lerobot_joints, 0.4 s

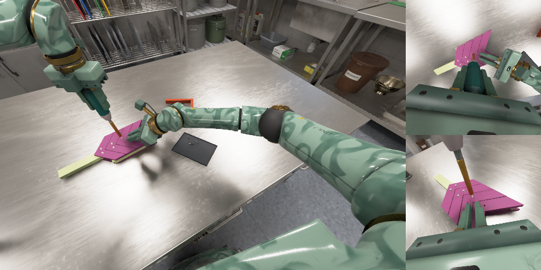R joints 75 13 -84 74 -103 28 -31, 597 116 44, 29 81 -51, 94 -34 0, 9. L joints 117 23 -104 71 -107 104 -7, 611 154 195, 0 0 -100, -34 -94 0, 30. Torso joints 232. Base. Head -18 52. Camera 184 -24 499, 59 -19 -79, -32 -95 0
{"right_j1.pos": 74.7, "right_j2.pos": 13.5, "right_j3.pos": -84.2, "right_j4.pos": 73.6, "right_j5.pos": -103.1, "right_j6.pos": 28.0, "right_j7.pos": -30.5, "right_grip.pos": 8, "left_j1.pos": 116.8, "left_j2.pos": 23.5, "left_j3.pos": -104.4, "left_j4.pos": 71.1, "left_j5.pos": -107.2, "left_j6.pos": 103.7, "left_j7.pos": -7.0, "left_grip.pos": 27, "t1.pos": 232.1, "forward.pos": 0.0, "left.pos": 0.0, "turn_left.pos": 0.0, "pan.pos": -18.4, "tilt.pos": 51.9}

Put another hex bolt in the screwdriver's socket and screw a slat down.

{"right_j1.pos": 74.6, "right_j2.pos": 13.2, "right_j3.pos": -84.5, "right_j4.pos": 73.1, "right_j5.pos": -103.1, "right_j6.pos": 28.5, "right_j7.pos": -30.6, "right_grip.pos": 9, "left_j1.pos": 116.6, "left_j2.pos": 23.4, "left_j3.pos": -104.4, "left_j4.pos": 70.9, "left_j5.pos": -107.2, "left_j6.pos": 103.4, "left_j7.pos": -6.9, "left_grip.pos": 0, "t1.pos": 231.9, "forward.pos": 0.0, "left.pos": 0.1, "turn_left.pos": 0.0, "pan.pos": -18.3, "tilt.pos": 51.9}
